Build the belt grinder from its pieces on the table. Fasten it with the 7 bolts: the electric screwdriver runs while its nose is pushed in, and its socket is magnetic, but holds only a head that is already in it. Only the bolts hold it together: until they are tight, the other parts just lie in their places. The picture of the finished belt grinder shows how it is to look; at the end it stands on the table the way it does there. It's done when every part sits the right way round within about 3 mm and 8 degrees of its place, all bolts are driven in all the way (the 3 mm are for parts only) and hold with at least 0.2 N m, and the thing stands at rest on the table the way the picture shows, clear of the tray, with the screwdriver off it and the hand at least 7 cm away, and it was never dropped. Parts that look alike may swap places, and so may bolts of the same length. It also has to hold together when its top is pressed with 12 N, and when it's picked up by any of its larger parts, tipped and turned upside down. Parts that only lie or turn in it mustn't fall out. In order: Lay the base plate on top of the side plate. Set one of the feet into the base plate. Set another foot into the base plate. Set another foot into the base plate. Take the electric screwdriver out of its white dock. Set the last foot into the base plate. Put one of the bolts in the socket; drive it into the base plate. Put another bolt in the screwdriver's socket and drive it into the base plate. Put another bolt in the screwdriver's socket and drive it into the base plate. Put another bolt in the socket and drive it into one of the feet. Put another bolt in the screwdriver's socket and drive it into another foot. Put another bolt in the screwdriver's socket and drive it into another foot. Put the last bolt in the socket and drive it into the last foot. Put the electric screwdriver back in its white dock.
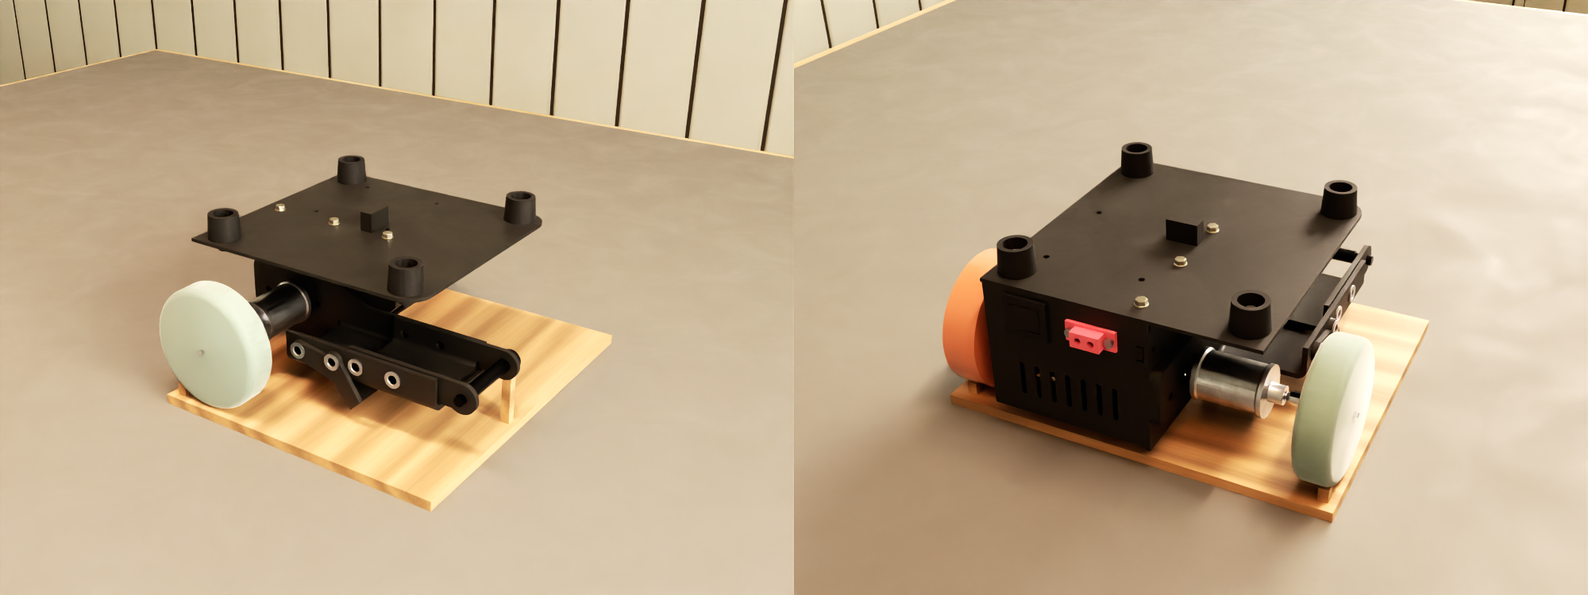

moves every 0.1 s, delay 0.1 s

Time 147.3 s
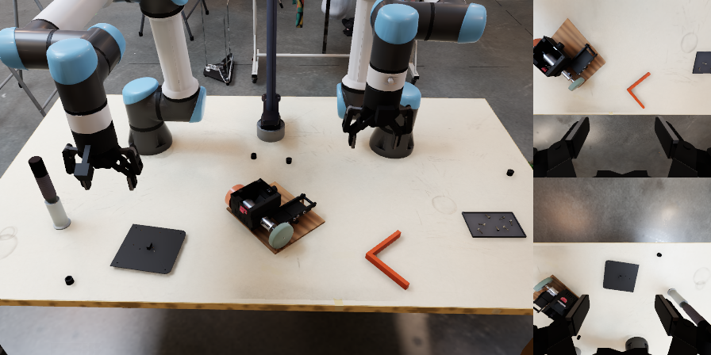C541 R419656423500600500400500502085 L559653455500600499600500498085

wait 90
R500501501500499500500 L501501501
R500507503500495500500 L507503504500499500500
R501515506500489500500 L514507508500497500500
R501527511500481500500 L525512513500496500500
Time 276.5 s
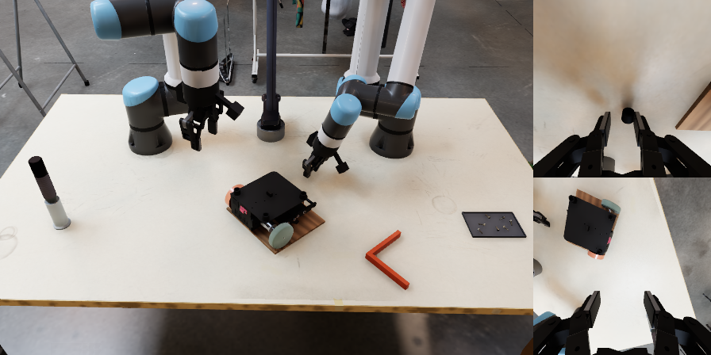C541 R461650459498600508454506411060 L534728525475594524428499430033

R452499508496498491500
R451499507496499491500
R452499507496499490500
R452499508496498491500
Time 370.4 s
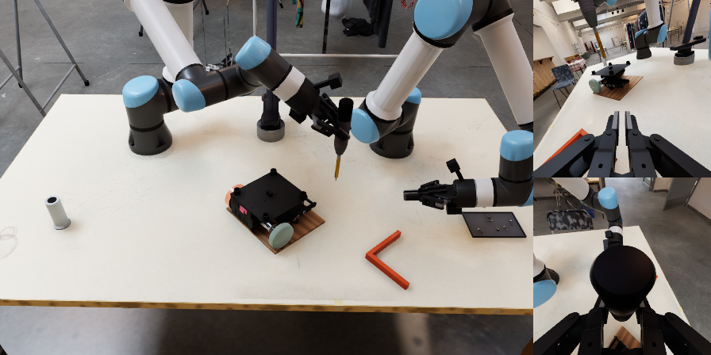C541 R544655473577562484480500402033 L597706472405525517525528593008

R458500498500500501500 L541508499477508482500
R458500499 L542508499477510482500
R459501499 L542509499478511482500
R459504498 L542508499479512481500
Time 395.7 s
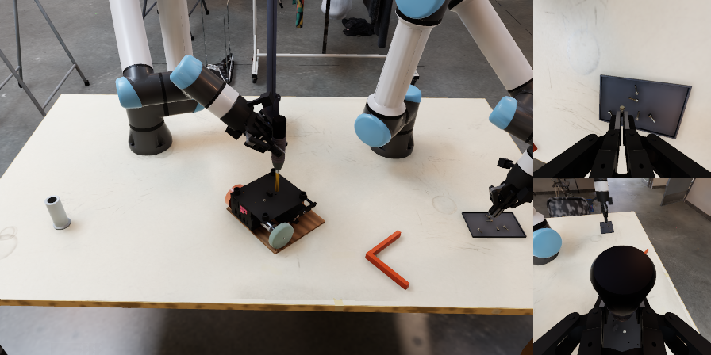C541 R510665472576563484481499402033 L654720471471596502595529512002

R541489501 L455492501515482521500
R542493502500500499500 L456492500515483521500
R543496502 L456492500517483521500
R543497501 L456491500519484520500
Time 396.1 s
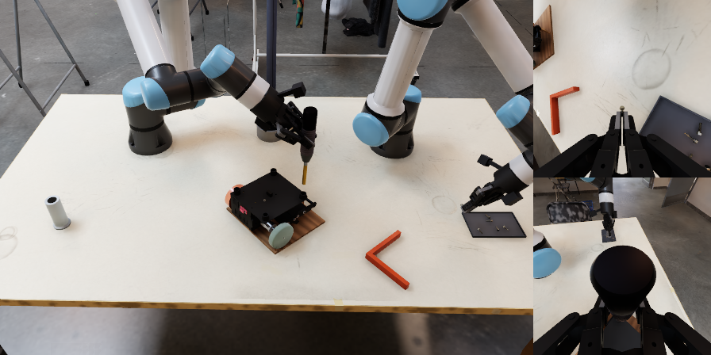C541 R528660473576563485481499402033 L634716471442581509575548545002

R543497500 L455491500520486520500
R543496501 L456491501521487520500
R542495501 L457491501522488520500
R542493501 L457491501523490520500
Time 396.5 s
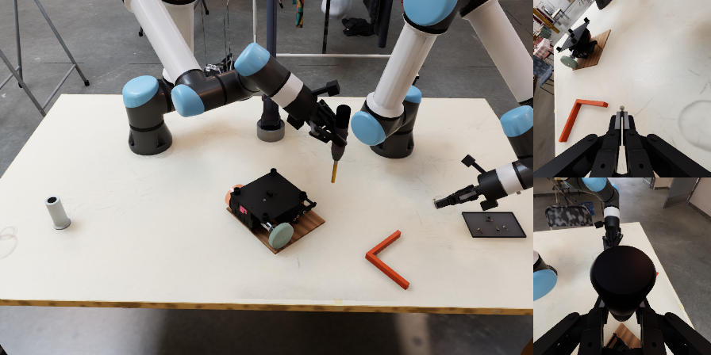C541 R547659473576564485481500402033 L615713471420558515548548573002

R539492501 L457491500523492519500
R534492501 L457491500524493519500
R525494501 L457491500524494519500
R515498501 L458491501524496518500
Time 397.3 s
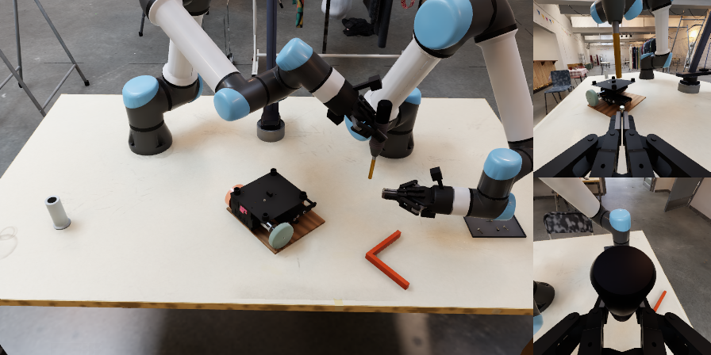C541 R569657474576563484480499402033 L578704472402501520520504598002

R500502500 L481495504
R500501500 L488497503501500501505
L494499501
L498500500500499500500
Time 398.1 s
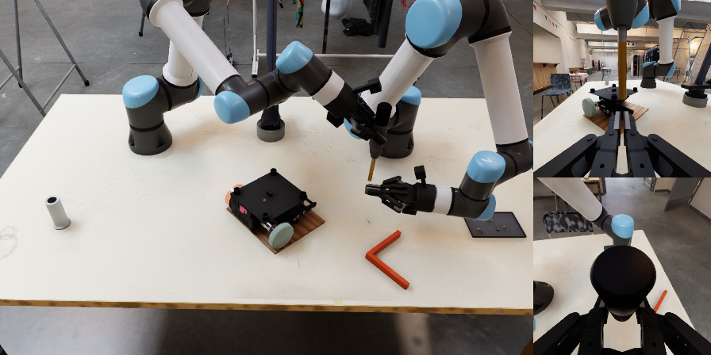C541 R569659474576563484480499402033 L569702474402497519519501598005

hold
hold
hold
hold
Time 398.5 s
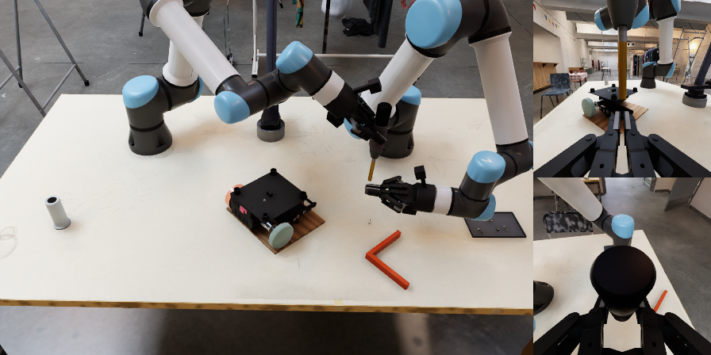C541 R569658474576563484480499402033 L569702474402497519519500598005

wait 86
L500500500500500500504
R498497500 L500501500497500499500
R496494500 L500502500493500497500
R490492501 L499503499486500494500
R481492502 L499504498479500491500
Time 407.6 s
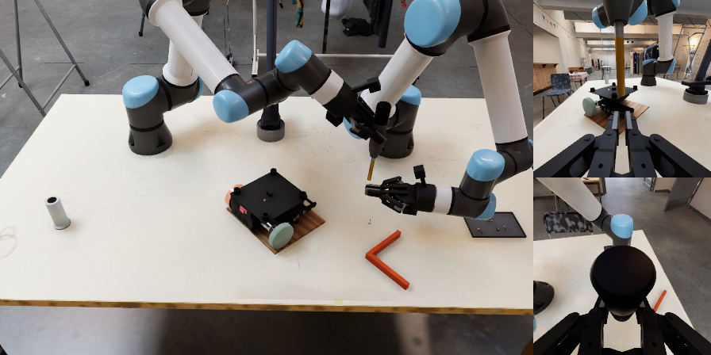C541 R568657474576563484480499402033 L569703474402500519519505598008

R470494502 L499505498475501489500
R461497502 L499506498473502488500
R456499503 L499506498472504487500
R455500503 L499506498472506486500
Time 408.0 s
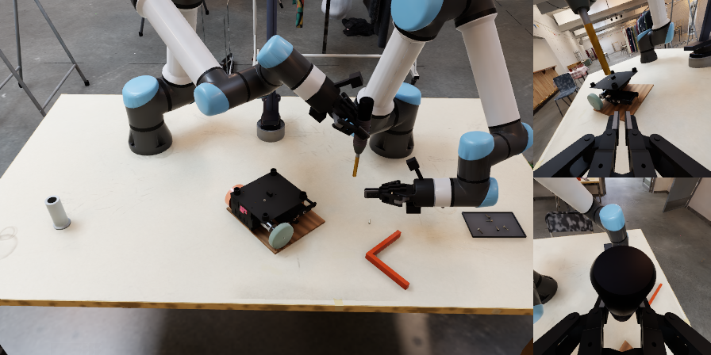C541 R556655475577562484480499402033 L568705473404520517524536590008

R456501502 L499506498472507486500
R456501502 L499505498472508487500
R456500502 L499505498474510486500
R456500502 L499506498475511485500
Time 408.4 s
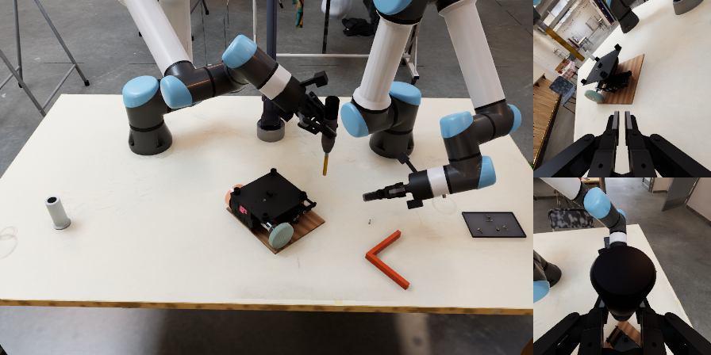C541 R536655476577562484480499402033 L568708472412545513542564565008

R456500502 L500506498475512485500
R456501503 L500506498476514485500
R457501503 L499506498477515485500
R459501502 L499506498478516485500
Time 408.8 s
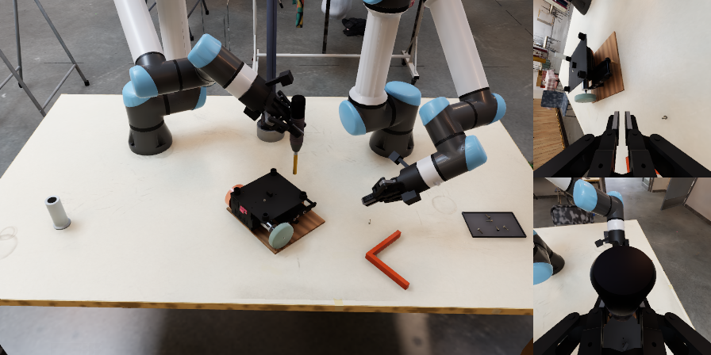C541 R517656477577562484480499402033 L568710471426567508566570528008

R467501501 L500505498479517484500
R477501501 L500505498480518484500
R487500501 L500505498482519483500
R495499500 L500506498483520482500
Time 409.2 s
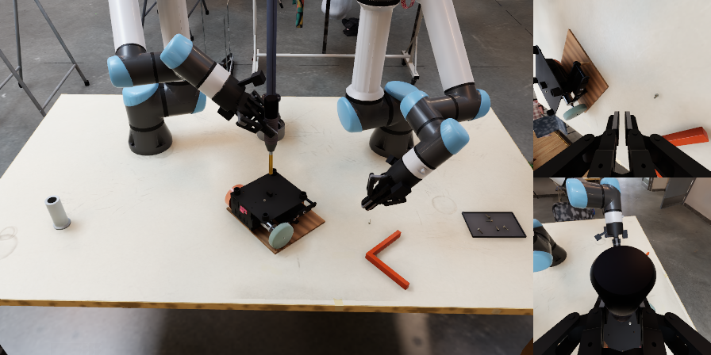C541 R502656478577562484480499402033 L568713470444583501582556488008

L500506498484521482500
L500505498486521482500
L500505498488521482500
L500505498490521483500
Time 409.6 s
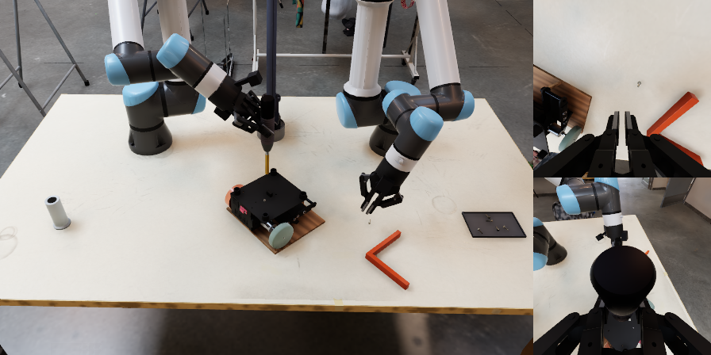C541 R501656478576563484481499402033 L568715469467594494583526451008

L500504499492517486500
L500503499494512490500
L500502500497507494500
hold
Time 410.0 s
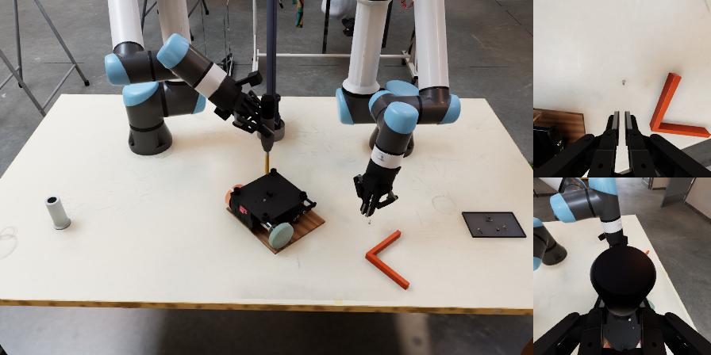C541 R501656478576563484481499402033 L568717468485598488571502429008

hold
hold
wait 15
L500501500500501499500
L502505502501504497500
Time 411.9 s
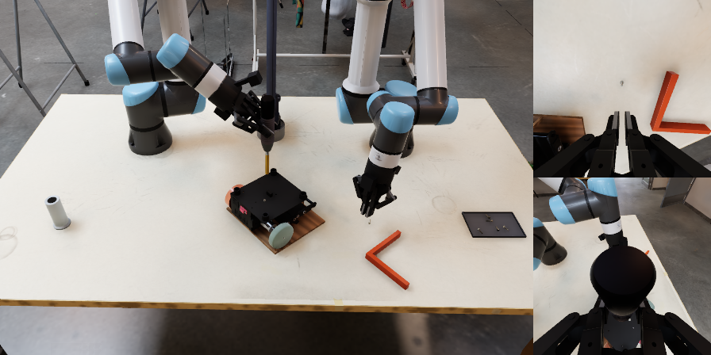C541 R501656478576563484481499402033 L568717468487598487569500428008

L503510504503509496500
L505516507505514494500
L506518508505515493500
L504515506504512495500
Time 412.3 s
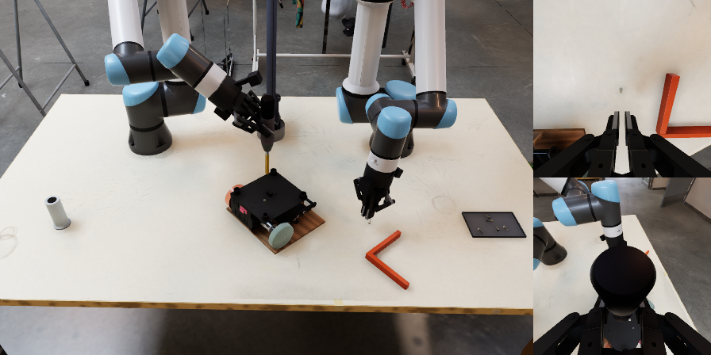C541 R501656478576563484481499402033 L569721470492599493559499419008

L502509504503508497500
L501504502
L501501500500501499500
hold
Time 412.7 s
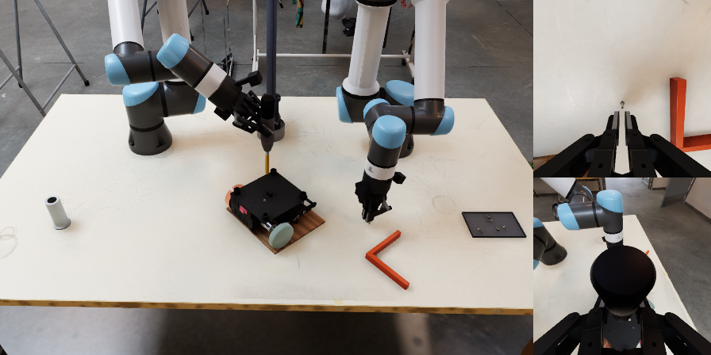C541 R501656478576563484481499402033 L570726472496600498548500412008

hold
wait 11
L499501500500501500500
L499502500500503500500
L499504500500504500500
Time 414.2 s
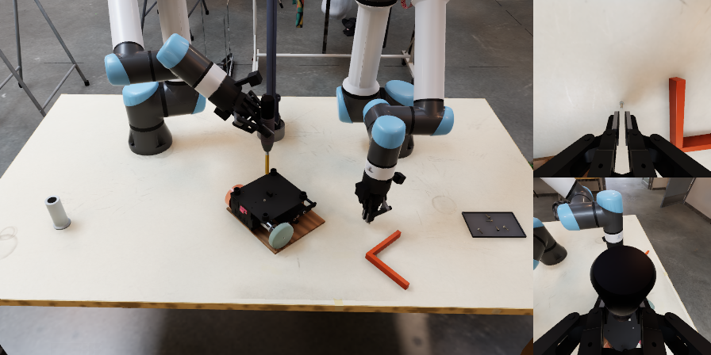C541 R501656478576563484481499402033 L570726471497600498548500412008

L499505500500505500500
L498505501500505500500
L499505501500505500500
L500505500
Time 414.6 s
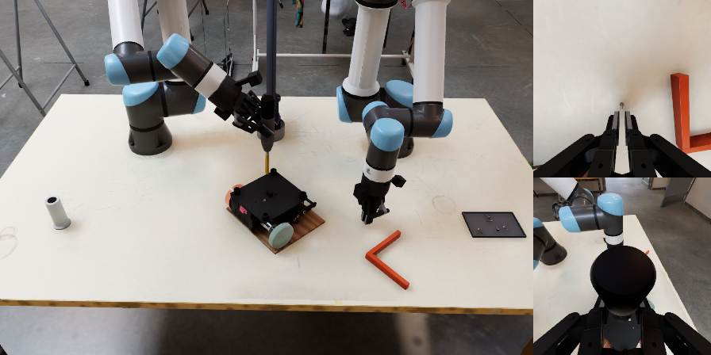C541 R501656478576563484481499402033 L569728472497600498541500409008

L500506500
L500505500
L500504500
L500503500
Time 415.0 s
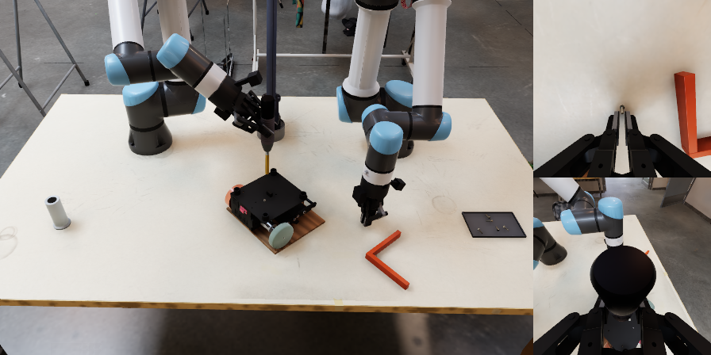C541 R501656478576563484481499402033 L569730472497600498539500408008

L500503500
L500503500
L500500500
hold
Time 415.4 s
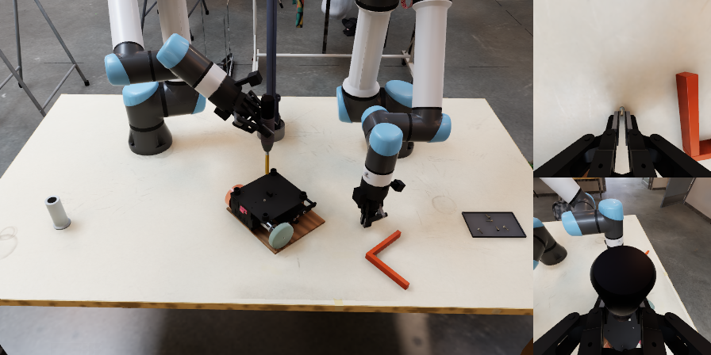C541 R501656478576563484481499402033 L569731472497600498539500408008

hold
hold
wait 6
L500500500500500500492
hold
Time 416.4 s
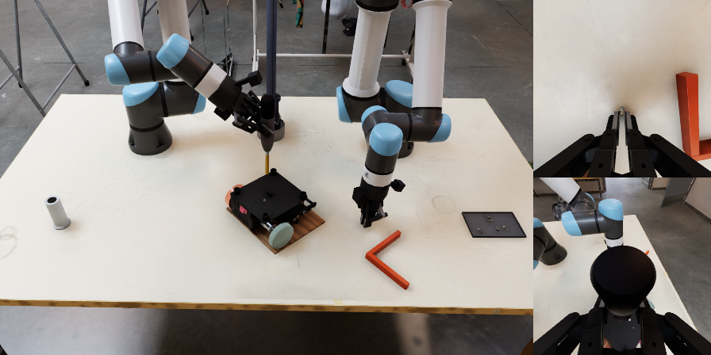C541 R501656478576563484481499402033 L569731472497600498539500408008

L500500500
hold
hold
hold
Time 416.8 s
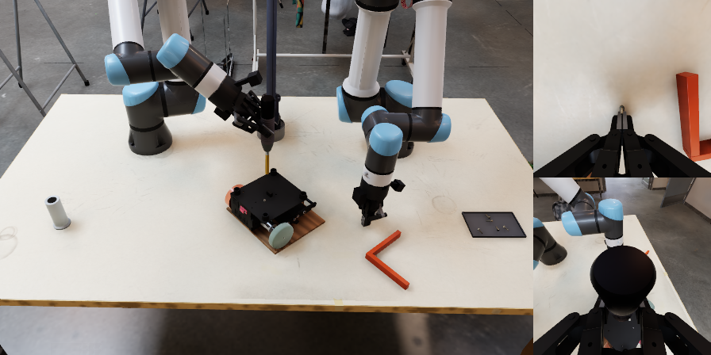C541 R501656478576563484481499402033 L569731472497600498539500408000

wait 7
L500498500
L500496500
L500493500
L500490500500500500514
L500489500500500500509
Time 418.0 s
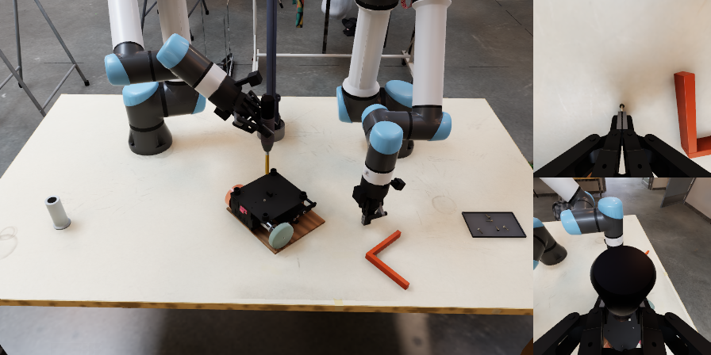C541 R501656478576563484481499402033 L569730472497600498539500408000

L500491500
L500495500
hold
hold
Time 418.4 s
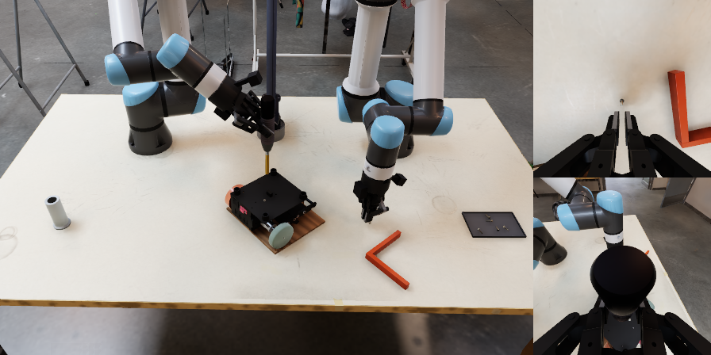C541 R501656478576563484481499402033 L569726472497600498539500408008

L500500499
hold
hold
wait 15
L500501500500502500500
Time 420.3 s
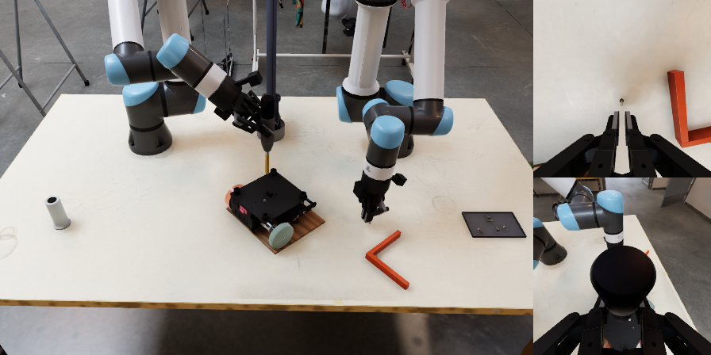C541 R501656478576563484481499402033 L569726472497600498539500408008

L500502501500504500500
L501503501500506500500
L501504501500508500500
L500505501500508500500
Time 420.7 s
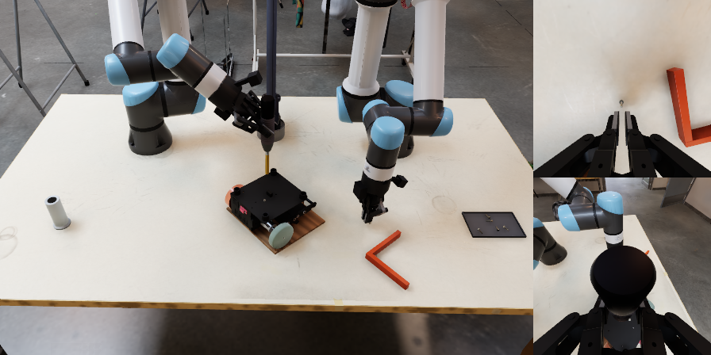C541 R501656478576563484481499402033 L570727472497600498532500405008

L500506501500507500500
L500506501500505500500
L501505501
L500504501
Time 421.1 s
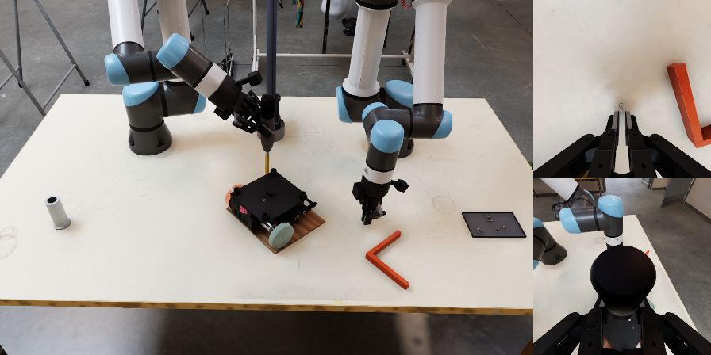C541 R501656478576563484481499402033 L570729472496600499524500403008

L500504500
L500503500
L500503500
L500502500
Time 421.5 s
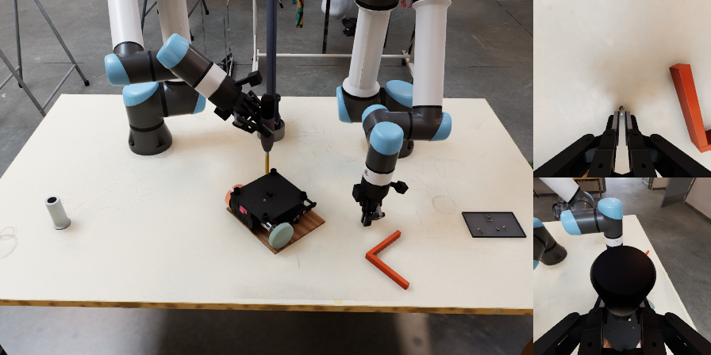C541 R501656478576563484481499402033 L570731472496600499524500403008

L500502500
L500502500
L500500500
hold
hold
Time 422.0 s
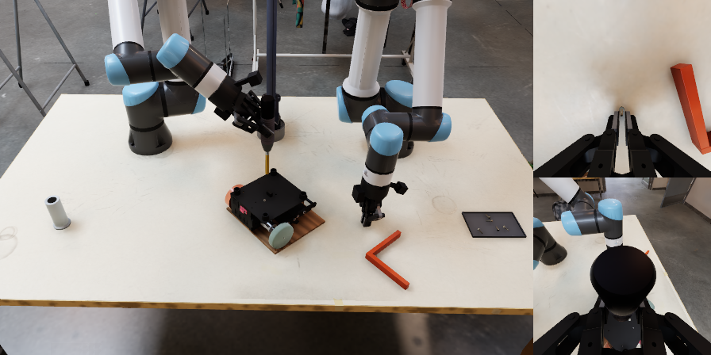C541 R501656478576563484481499402033 L570731472497600499524500403008

hold
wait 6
L500500500500500500492
hold
hold
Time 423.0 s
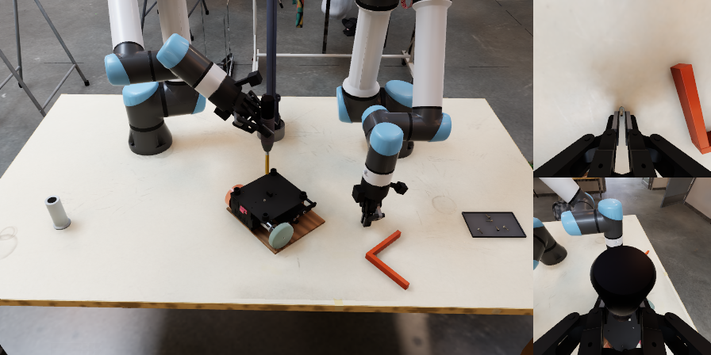C541 R501656478576563484481499402033 L570731472496600499524500403000

hold
hold
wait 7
L500499500
L500497500
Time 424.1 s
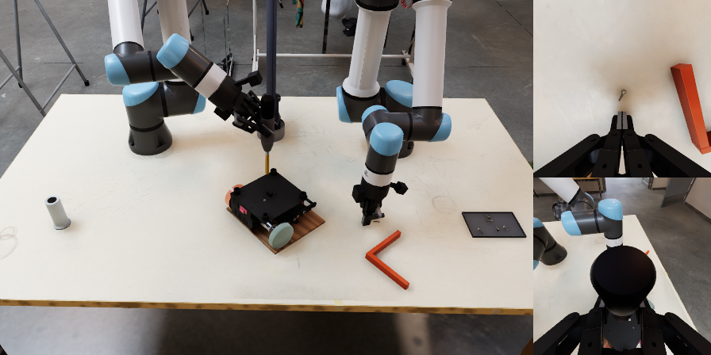C541 R501656478576563484481499402033 L570731472496600499524500403000

L500494500
L500491501
L500489500500500500514
L500490500500500500509
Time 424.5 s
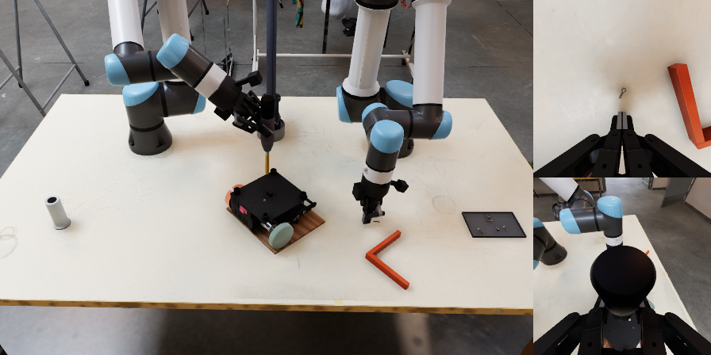C541 R501656478576563484481499402033 L570729472496600499524499403000

L500494500
L500497500
hold
hold
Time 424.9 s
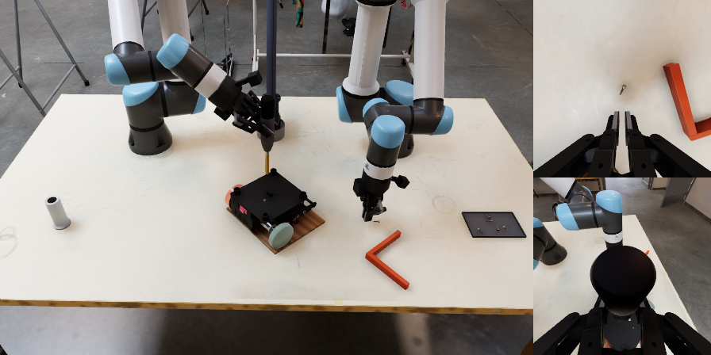C541 R501656478576563484481499402033 L570726472496600499524499403008

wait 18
L500499499500498501500
L500497498499494501500
L499495497498488501500
L499492495497480502500
